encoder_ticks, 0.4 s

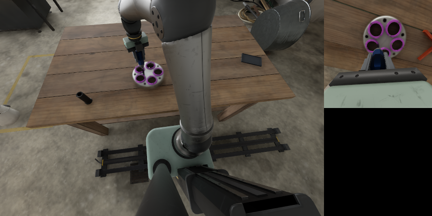R joints -29 22 -8 95 3 64 0, 512 200 180, 0 -1 -100, 34 -94 1, 33. Torso joints 403. Base. Camera -9 142 631, 40 -5 -91, -13 -99 0
1713,2298,1953,3130,2085,2772,2052,33,403,0,0,2048

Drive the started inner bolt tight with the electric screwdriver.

1714,2306,1955,3139,2086,2755,2051,23,403,0,0,2048
